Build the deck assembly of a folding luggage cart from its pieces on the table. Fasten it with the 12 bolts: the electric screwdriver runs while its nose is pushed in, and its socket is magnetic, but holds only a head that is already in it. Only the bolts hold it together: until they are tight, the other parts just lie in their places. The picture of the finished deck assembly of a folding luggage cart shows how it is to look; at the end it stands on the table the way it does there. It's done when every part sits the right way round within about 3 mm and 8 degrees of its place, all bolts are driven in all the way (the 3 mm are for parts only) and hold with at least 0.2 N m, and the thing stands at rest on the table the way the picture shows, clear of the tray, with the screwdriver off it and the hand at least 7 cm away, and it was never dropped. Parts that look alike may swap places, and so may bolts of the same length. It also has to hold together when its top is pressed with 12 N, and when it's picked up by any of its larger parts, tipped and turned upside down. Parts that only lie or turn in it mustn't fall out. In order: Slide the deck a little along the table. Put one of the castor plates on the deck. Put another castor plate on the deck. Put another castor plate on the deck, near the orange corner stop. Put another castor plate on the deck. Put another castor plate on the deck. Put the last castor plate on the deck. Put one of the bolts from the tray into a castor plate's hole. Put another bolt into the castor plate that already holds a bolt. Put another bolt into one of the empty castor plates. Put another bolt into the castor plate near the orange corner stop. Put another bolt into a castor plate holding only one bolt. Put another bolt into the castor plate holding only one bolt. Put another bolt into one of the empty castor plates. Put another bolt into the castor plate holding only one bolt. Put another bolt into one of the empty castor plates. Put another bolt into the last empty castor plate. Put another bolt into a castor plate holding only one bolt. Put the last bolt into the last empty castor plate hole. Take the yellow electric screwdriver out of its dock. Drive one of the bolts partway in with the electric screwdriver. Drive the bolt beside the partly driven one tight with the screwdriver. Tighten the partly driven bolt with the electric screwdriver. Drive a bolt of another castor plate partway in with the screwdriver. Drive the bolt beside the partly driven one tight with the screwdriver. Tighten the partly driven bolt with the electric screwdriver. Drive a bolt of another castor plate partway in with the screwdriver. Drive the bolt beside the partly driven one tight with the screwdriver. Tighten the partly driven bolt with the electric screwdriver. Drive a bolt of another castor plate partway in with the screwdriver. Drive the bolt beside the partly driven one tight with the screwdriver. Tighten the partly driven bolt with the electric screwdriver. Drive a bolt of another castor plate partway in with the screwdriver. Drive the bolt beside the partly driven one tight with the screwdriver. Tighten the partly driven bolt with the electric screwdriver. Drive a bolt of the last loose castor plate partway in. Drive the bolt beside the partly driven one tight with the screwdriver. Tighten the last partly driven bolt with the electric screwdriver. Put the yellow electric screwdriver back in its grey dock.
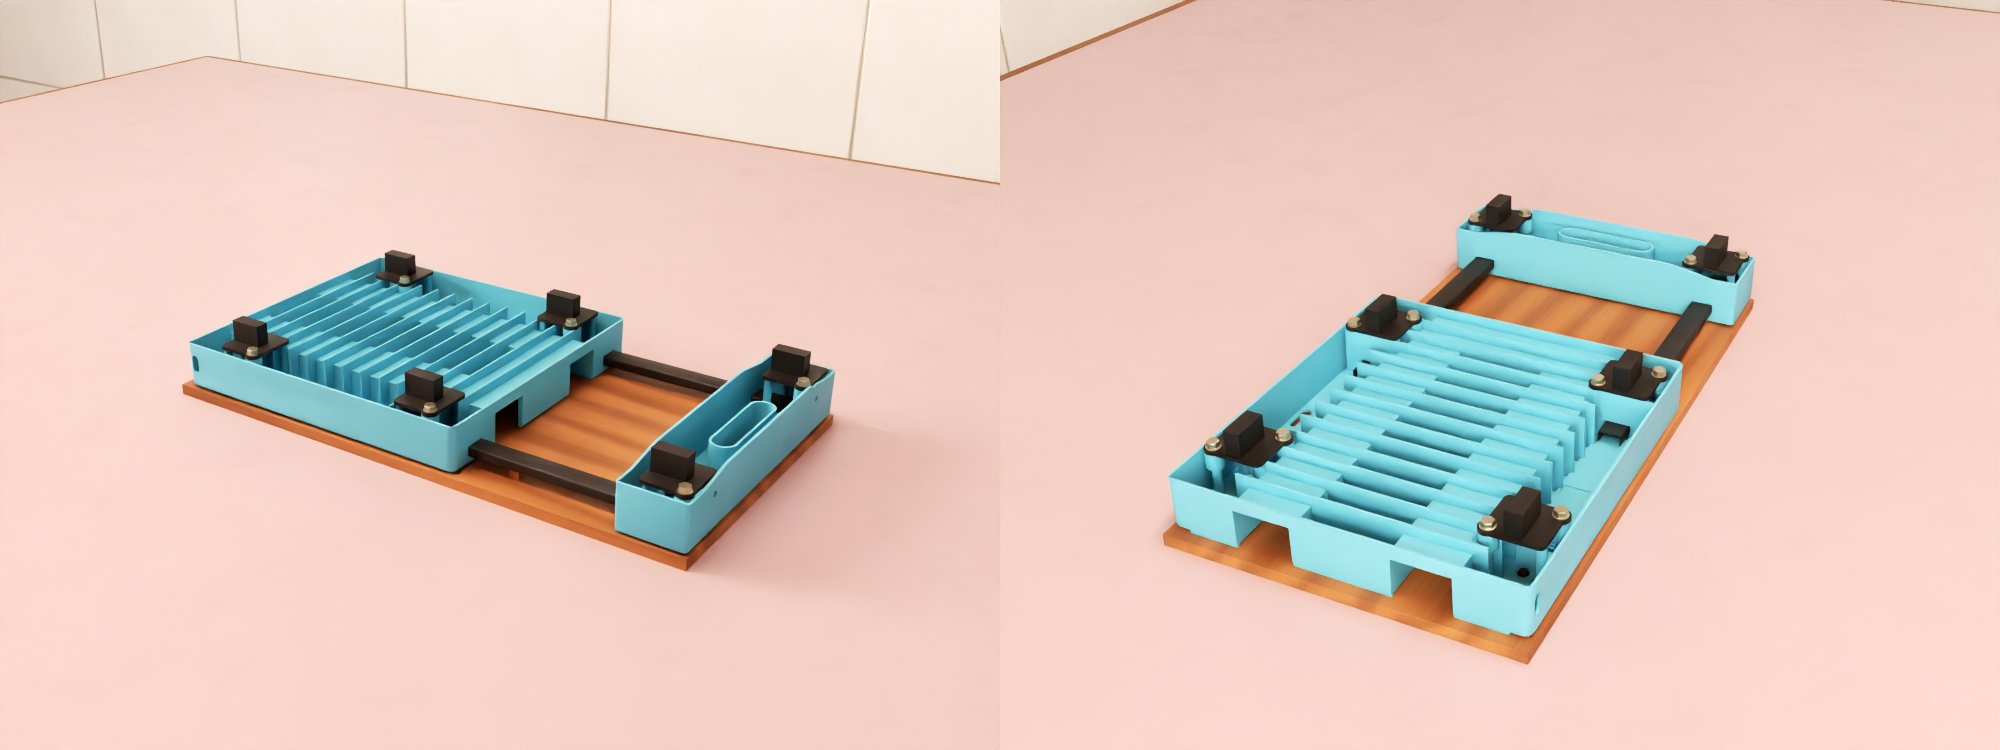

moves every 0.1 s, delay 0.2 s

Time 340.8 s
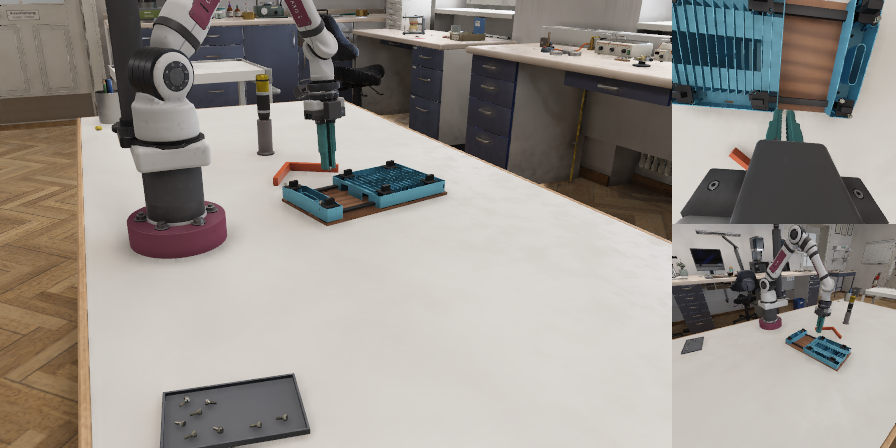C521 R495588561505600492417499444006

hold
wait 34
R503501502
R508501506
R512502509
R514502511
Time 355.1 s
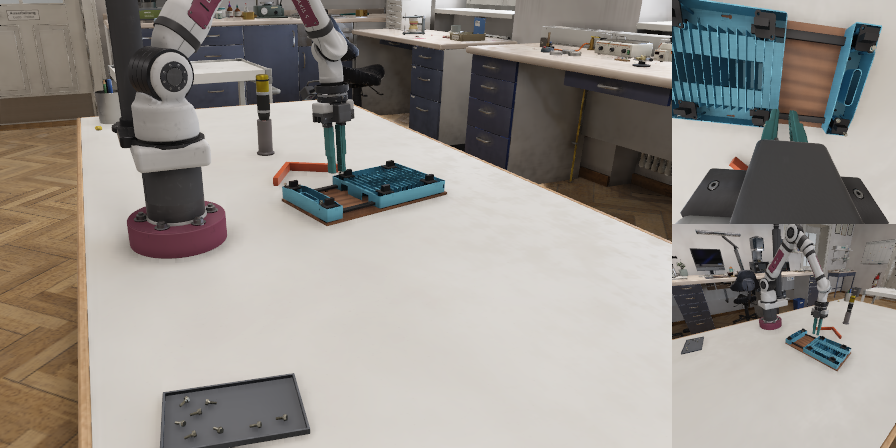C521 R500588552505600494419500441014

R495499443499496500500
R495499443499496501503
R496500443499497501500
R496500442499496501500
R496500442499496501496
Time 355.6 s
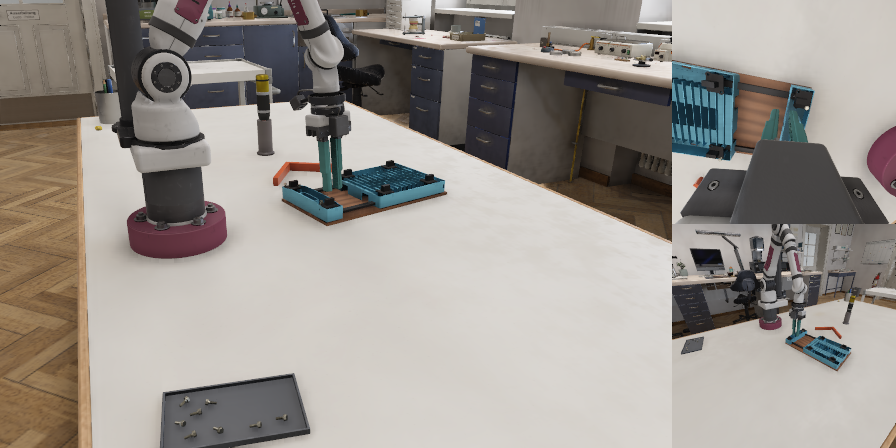C521 R498588522504600496424500435014

R496500442499496501500
R496501441498496500500
R496501441498495500500
R496500442498494501500
R495500442498493501500
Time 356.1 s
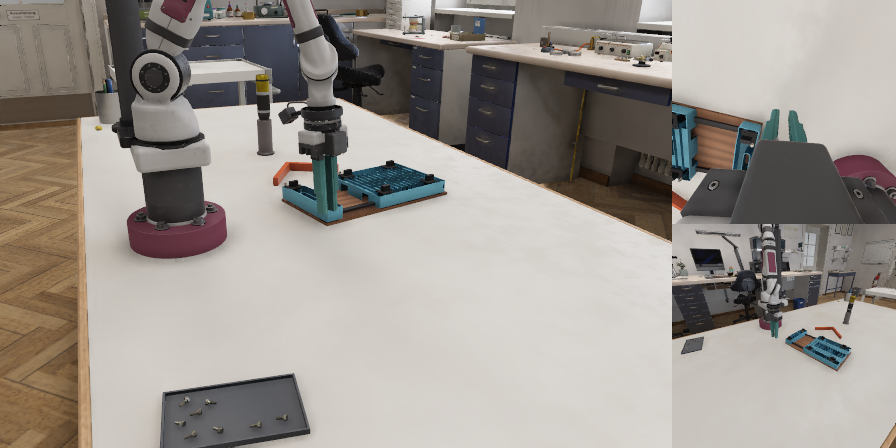C521 R496588496503600498428501430013

R495501441498493501500
R495502440498493502500
R496502441498492502500
R496501442498491501500
R495501441498491501500
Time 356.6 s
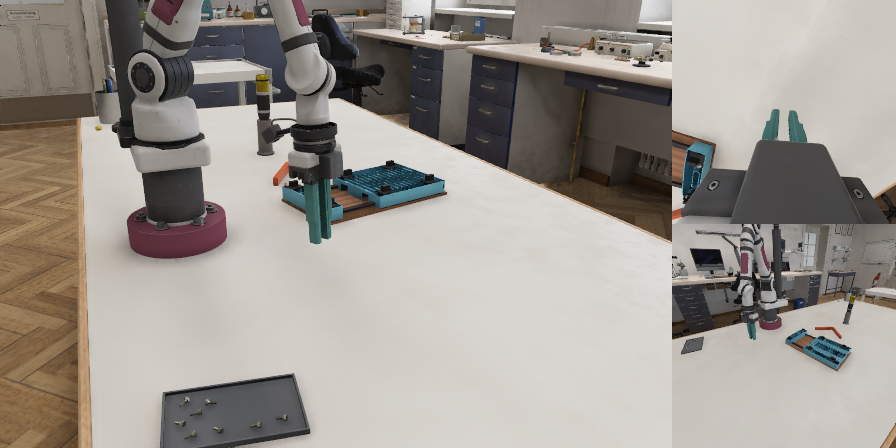C521 R493589463503600499438501422013

R495502441498491501500
R496503442498490502500
R496503442499490502500
R495503441499490501500
R495502441498489501500
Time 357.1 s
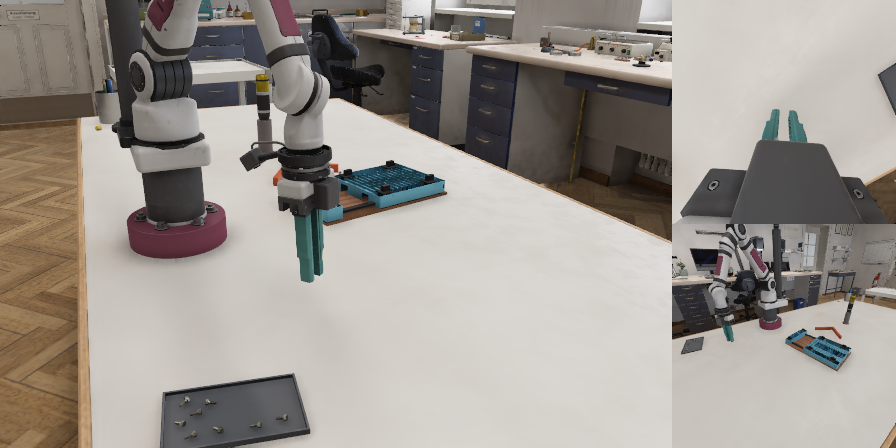C521 R491590433502600500452501412013

R496502441498489501500
R496503441499490501500
R495503441499490501500
R495503441498489501500
R496503442498490501500
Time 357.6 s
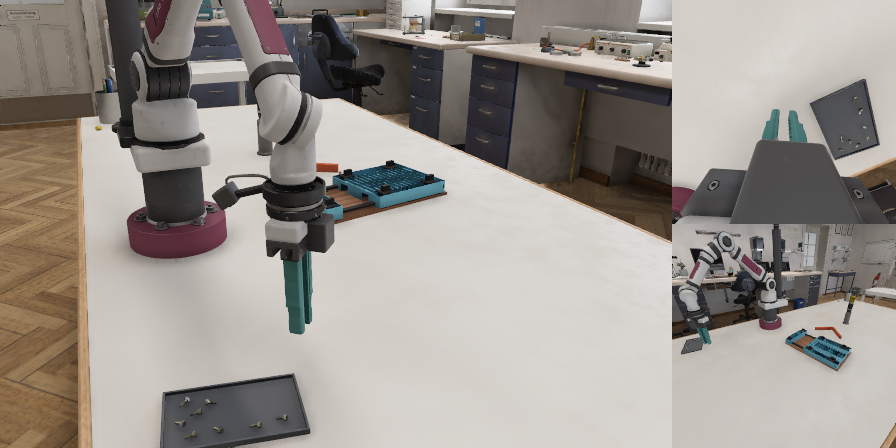C521 R488591406501600501467501405013

R497505452498492501500
R498507465498494501500
R499505480498496500500
R500502491
hold
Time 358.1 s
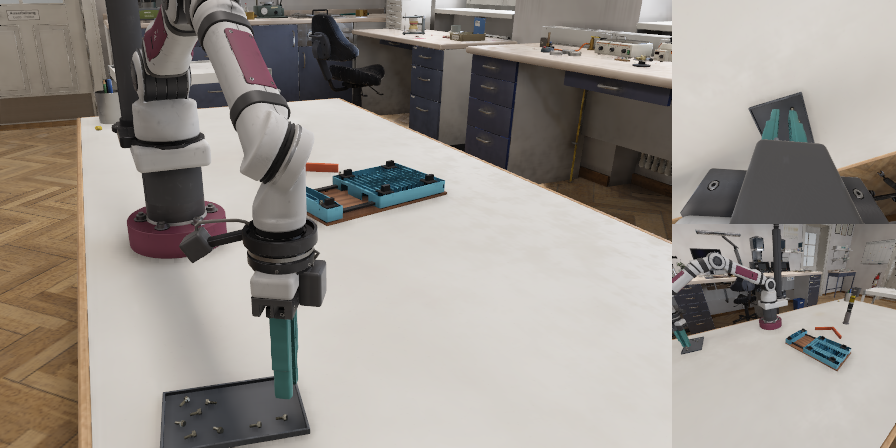C521 R486593379499600501483500401013

hold
R500500500500500500500
hold
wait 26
R499504500
R496510501
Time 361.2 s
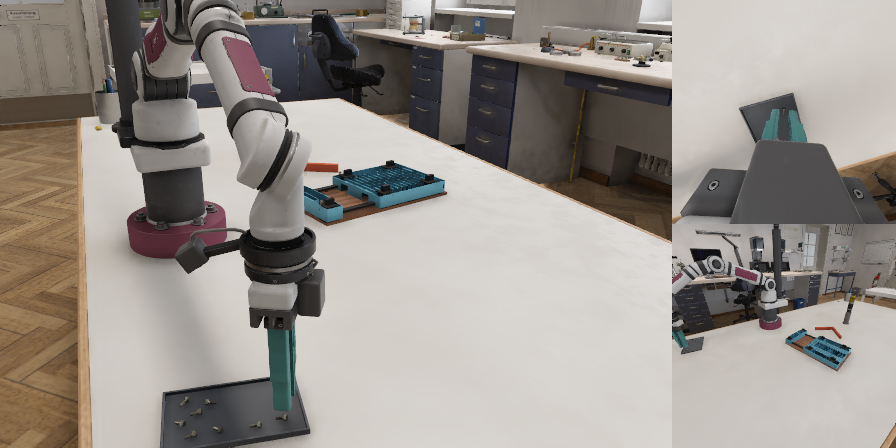C521 R486594375499600500486499401013

R495514501
R496514500
R498510500
R499507500
R499504500
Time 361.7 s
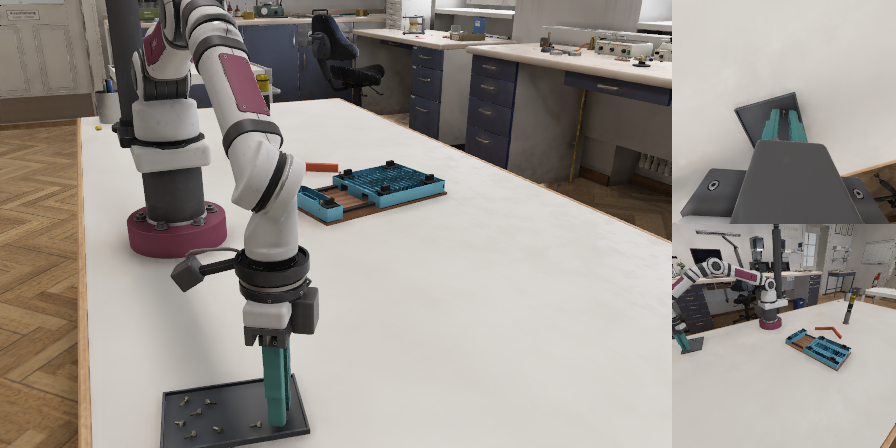C521 R484599375499600500486500401013

R500502500
R500502500500500500497
hold
hold
R500502500500500500497
hold
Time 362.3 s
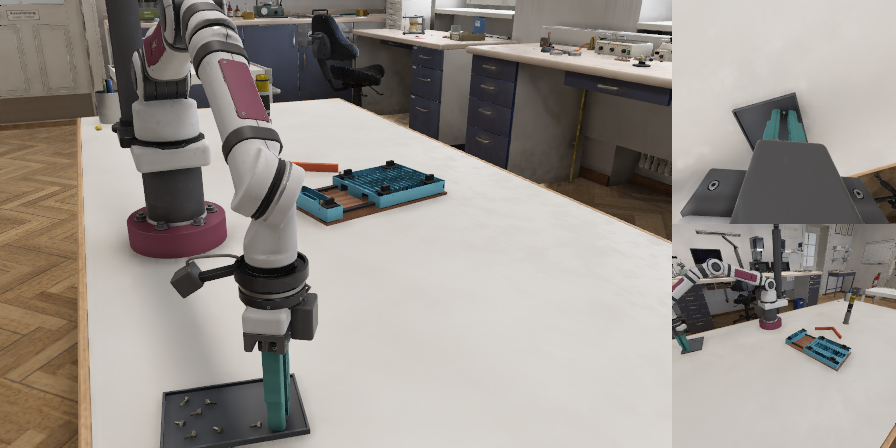C521 R484601375499600500486499401010

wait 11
R500501500
R500499500
R500495500
R500493500500494500500
R500494500500487500500
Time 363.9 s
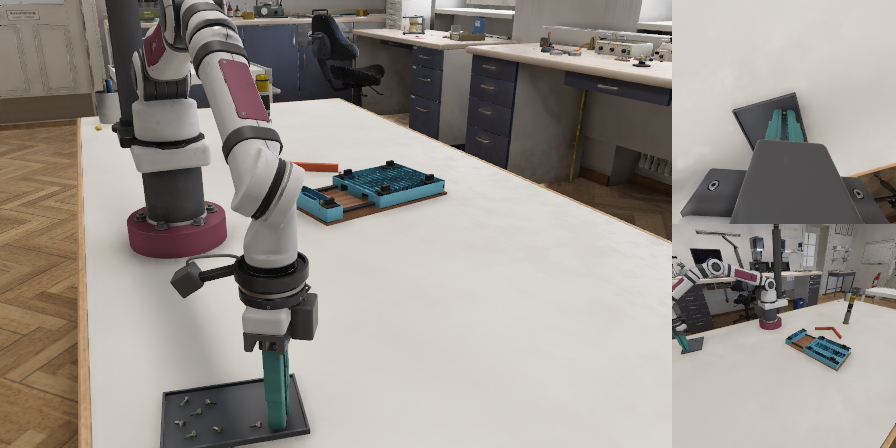C521 R484601375499600500486499401007

R500496500500478500500
R500498500500469500500
R500500500500464500500
R500500500500464500500
R500501500500467500500
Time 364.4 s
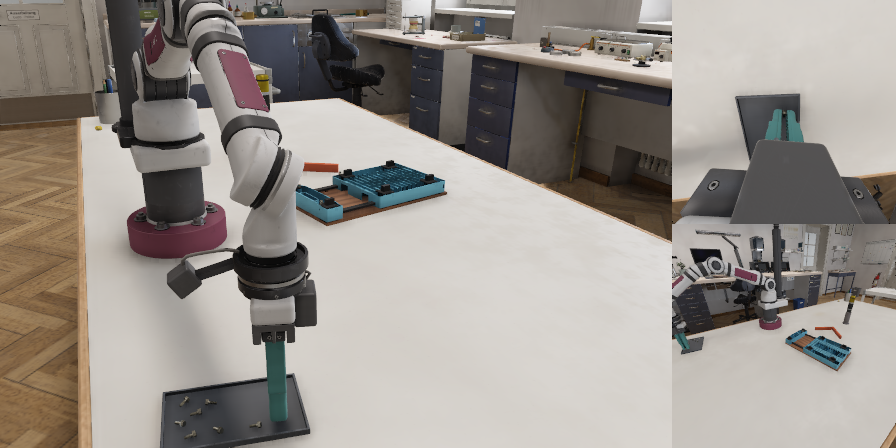C521 R484598375499600499516499401007

R500502500500471500500
R500505500500480500500
R500508500500491500500
R500507500
hold
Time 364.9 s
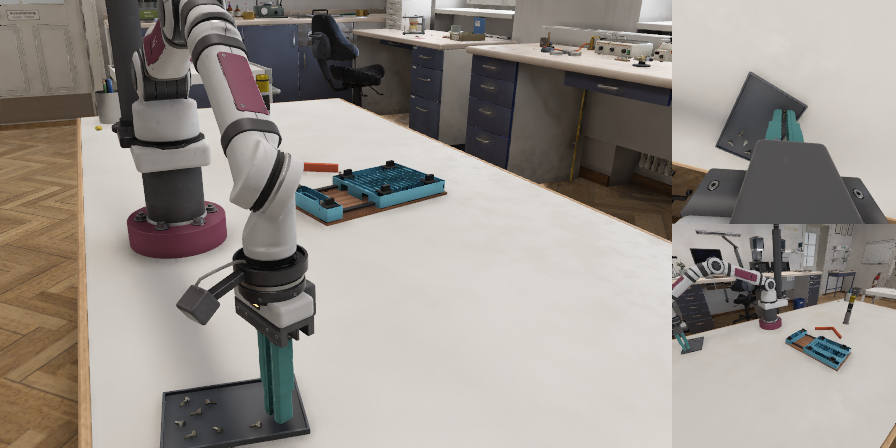C521 R484599375500600499565499424007

hold
hold
hold
hold
R500501500500500500507
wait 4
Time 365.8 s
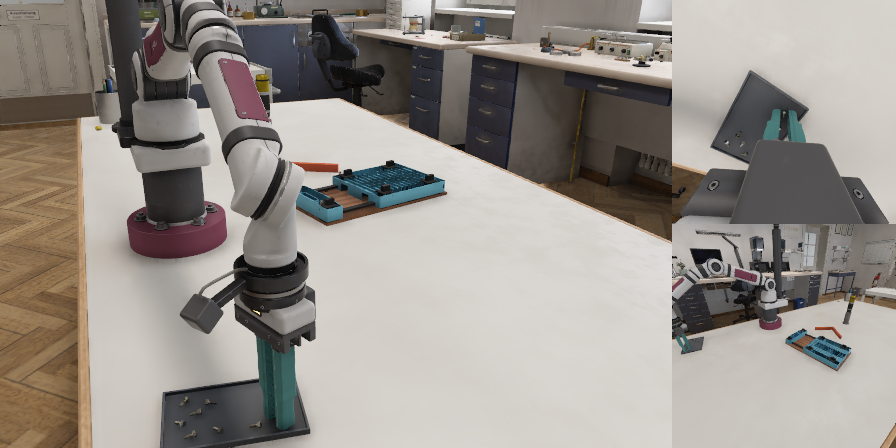C521 R484601375500600499567499426014

R500497500
R500494500499500502504
R499493500493500508500
R499493501487500514506
R500494500482500520500
R501496500479500524504
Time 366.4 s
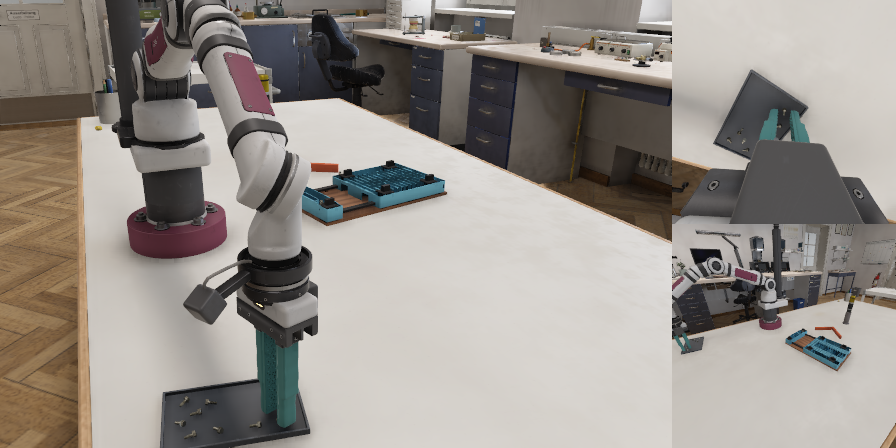C521 R484599375495600495567500426018

R502496500477500526500
R503496500475500527500
R504496501473500529500
R505496502472500529500
R504498501475500525500
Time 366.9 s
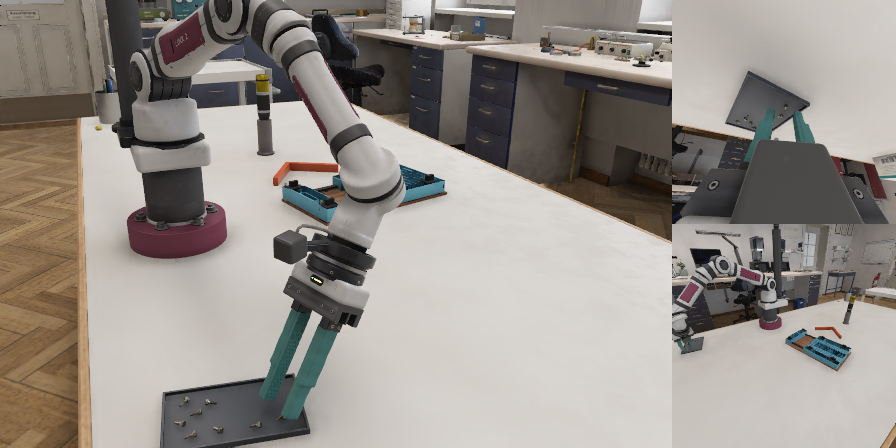C521 R484597376456581461567500426028

R502500501481500520500
R501501501489500512500
hold
hold
hold
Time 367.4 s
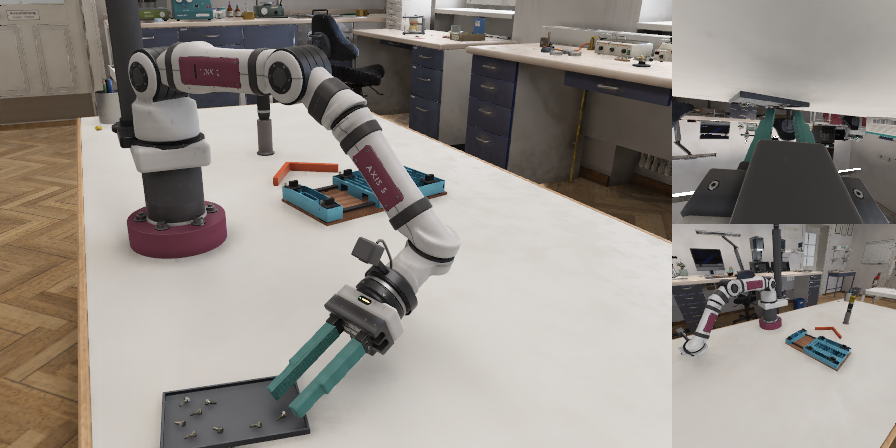C521 R485596376432541439567500426028

hold
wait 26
R499501499500499500495
R497505497
R497507497
R498507499500500500495
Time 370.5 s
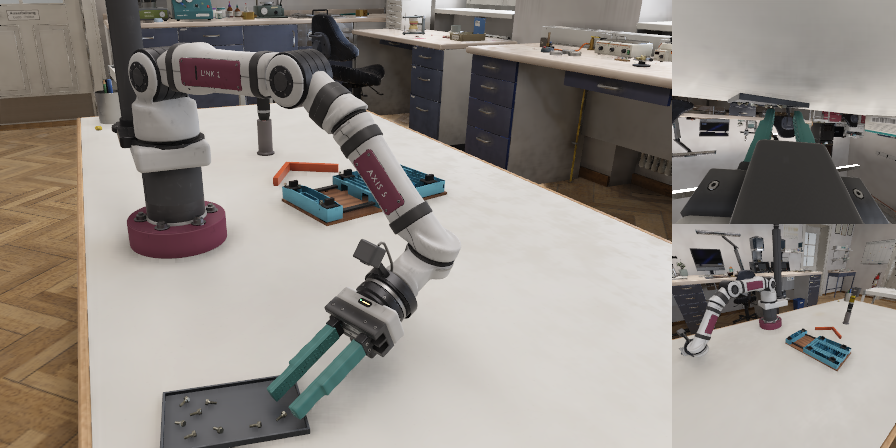C521 R485596376432540438568500426028

R500504500
R500502500500499500497
hold
hold
R500501500500500500495
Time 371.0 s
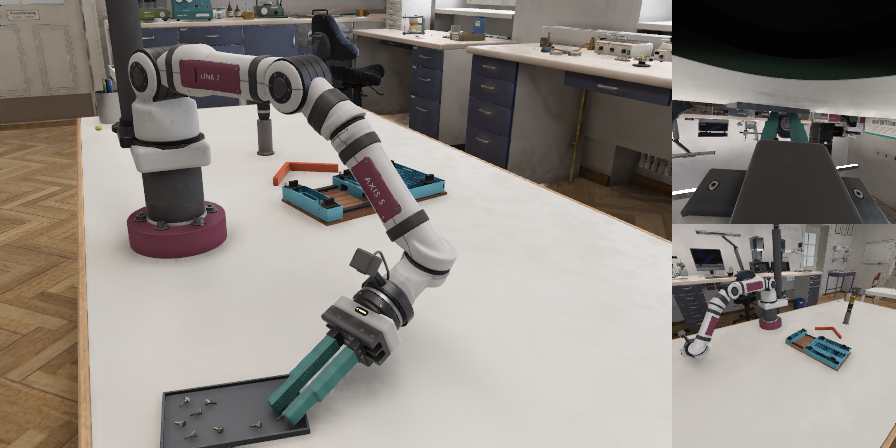C521 R484598376433539437568500427015

hold
R500501500501500500497
hold
R500501500500500500497
hold
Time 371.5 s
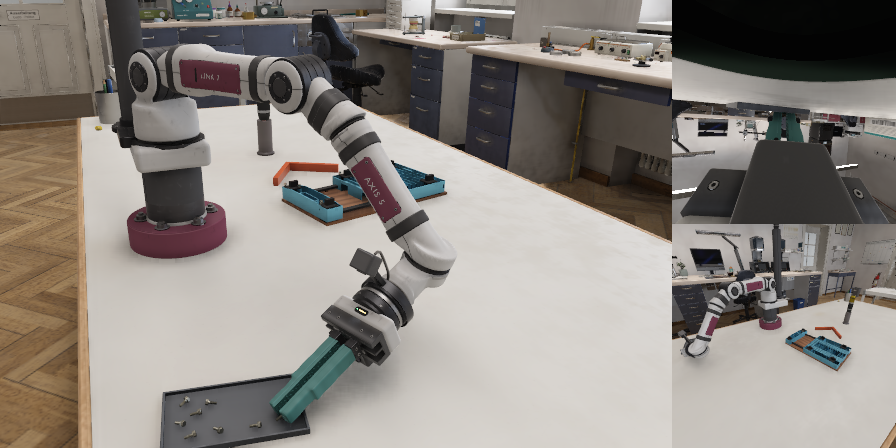C521 R484598376433539438568500427007

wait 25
R500499500
R500495500
R501491503503499497500
R503489510508498491500
R505490524511496489500
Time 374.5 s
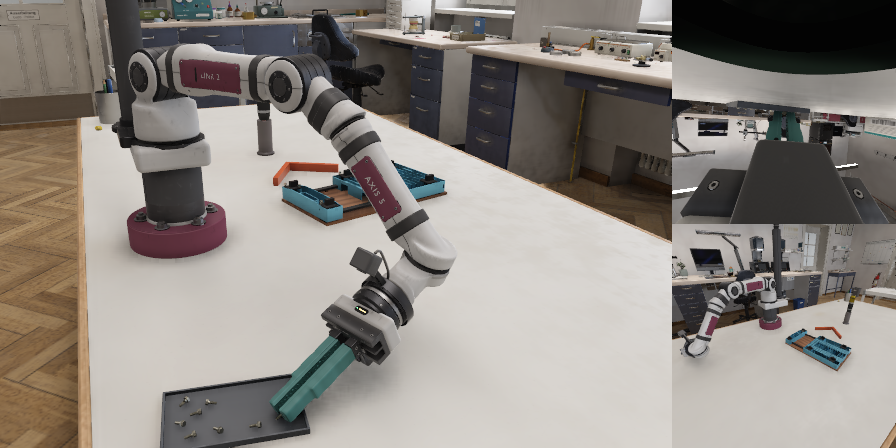C521 R484598376433539437568500427006

R507493540510492490500
R509494552509489492500
R509494557510488493500
R509494558510489494500
R508495557510489494500
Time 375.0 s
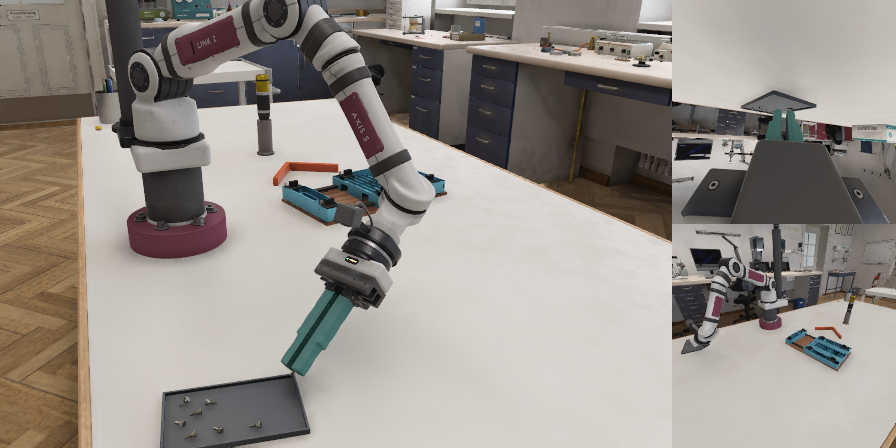C521 R488593391448558437576499436006

R508496556510488495500
R508496557511488495500
R509496558512487496500
R510496557512486496500
R510497558512486496500
